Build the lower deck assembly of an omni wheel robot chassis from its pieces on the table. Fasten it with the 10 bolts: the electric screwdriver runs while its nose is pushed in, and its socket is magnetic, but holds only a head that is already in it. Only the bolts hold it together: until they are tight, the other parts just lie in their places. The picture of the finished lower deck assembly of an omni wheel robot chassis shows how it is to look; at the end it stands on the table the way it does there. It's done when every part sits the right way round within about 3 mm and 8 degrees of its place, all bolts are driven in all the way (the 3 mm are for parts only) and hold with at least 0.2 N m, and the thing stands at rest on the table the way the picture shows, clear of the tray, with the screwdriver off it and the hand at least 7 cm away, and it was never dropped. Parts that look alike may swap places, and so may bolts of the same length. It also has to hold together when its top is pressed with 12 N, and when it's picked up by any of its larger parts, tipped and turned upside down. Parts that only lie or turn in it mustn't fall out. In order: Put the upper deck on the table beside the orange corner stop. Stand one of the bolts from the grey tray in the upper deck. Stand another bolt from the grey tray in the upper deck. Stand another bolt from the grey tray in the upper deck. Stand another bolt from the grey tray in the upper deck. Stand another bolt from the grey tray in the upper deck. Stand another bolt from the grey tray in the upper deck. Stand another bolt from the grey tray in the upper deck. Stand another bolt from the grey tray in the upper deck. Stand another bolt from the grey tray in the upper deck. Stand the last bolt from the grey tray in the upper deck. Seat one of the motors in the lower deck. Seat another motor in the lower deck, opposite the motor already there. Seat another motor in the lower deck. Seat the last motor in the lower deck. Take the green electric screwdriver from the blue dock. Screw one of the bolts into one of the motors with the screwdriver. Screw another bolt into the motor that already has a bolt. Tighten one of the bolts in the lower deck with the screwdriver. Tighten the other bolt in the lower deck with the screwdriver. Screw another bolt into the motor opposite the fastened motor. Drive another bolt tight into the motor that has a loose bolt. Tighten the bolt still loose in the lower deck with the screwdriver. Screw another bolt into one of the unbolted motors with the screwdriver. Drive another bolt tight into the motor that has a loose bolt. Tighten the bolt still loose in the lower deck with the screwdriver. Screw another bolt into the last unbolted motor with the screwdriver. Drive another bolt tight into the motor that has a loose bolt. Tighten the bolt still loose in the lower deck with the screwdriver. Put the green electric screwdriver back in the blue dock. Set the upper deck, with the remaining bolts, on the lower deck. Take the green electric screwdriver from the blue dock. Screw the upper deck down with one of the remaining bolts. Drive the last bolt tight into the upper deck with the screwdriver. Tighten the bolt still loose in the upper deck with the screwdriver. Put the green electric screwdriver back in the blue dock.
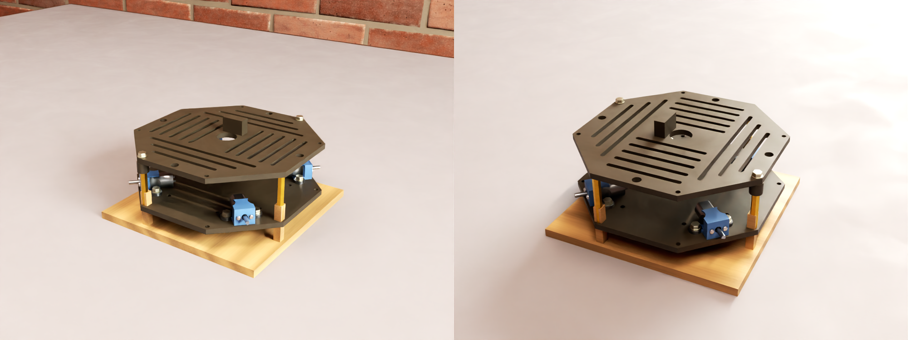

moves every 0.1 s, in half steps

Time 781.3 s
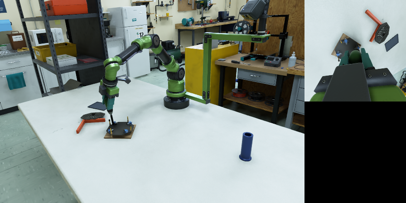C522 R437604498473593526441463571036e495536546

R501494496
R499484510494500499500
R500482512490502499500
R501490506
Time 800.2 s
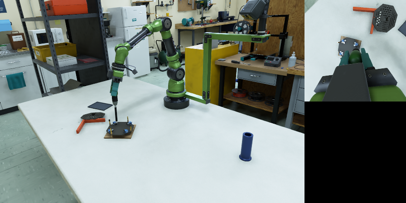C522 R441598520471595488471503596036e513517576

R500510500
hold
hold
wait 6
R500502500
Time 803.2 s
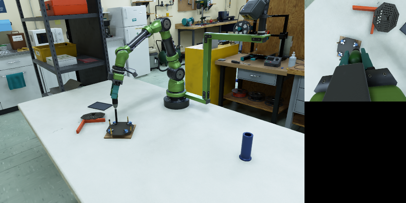C522 R441601520470595488471503596036e512517575

hold
hold
hold
hold
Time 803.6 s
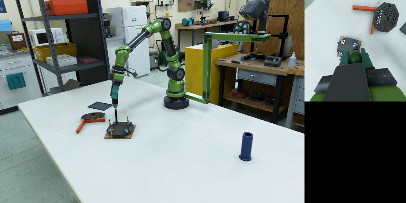C522 R441601520470595488471503596036e512517575

hold
hold
hold
hold
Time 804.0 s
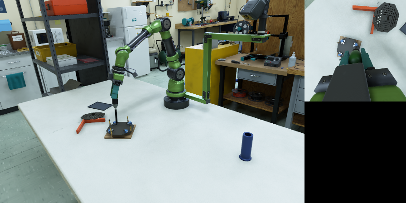C522 R441601520470595488471503596036e512517575

hold
hold
hold
hold
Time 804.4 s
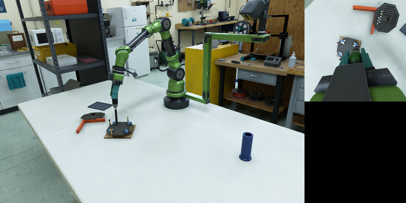C522 R441601520470595488470503595036e512517575

hold
hold
hold
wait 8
R506506503500500502500
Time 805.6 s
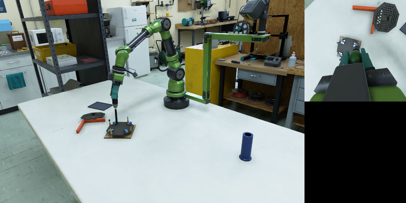C522 R441601520470595488471503596036e512517575

R516502504497500508500
R521500507496500512500
hold
R506504501
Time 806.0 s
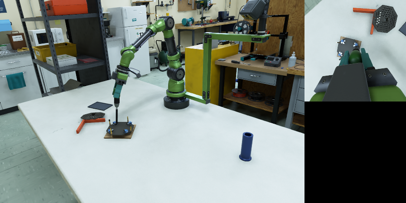C522 R444601521464592486470503595036e517516577

hold
R504506501
R502508500
R502510500
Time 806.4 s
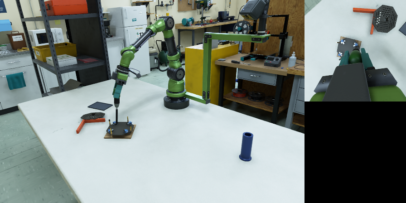C522 R444601521464592486470503595036e517516577

R502512500
hold
R504510503
hold
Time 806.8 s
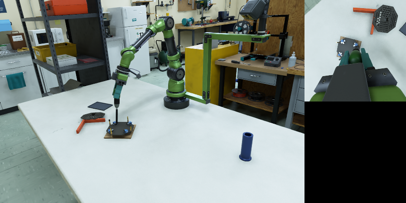C522 R444601521463592486470503595036e517516577

hold
hold
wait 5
R502506500
R502500500
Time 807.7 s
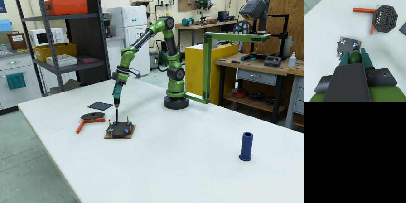C522 R444601521463592486470503595036e517516577

R500498500
hold
hold
hold
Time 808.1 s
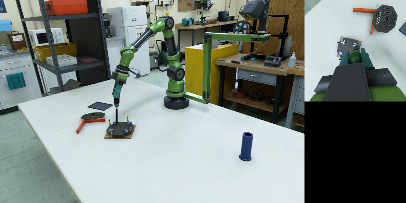C522 R443601521464592486470503595036e517516577

hold
hold
hold
hold
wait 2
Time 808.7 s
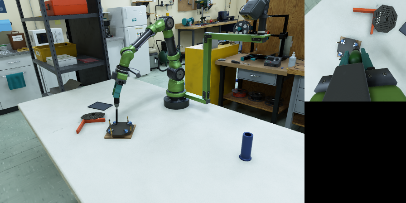C522 R443601521464592486470503595036e517516577

R503502492506500501500
R505502477518502503500
R510502471522502505500
R515502482513500510500
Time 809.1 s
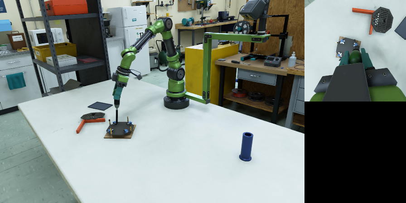C522 R445601517460592497472491595036e514517573

R523504491506500515500
R534506491507500523500
R540510487508500527500
R540512487508498527500
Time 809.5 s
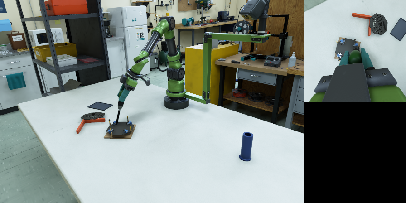C522 R452602515443582502474480595036e518517572

R532510490507500521500
R519502495502500512500
R504494499500500502500
R492484503497500492500
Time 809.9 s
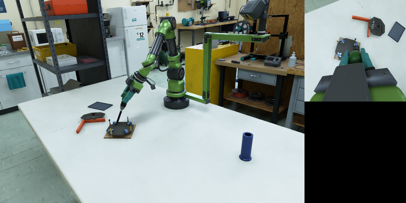C522 R455603514438578503475476594036e520517571

R487482504497500490500
hold
hold
hold
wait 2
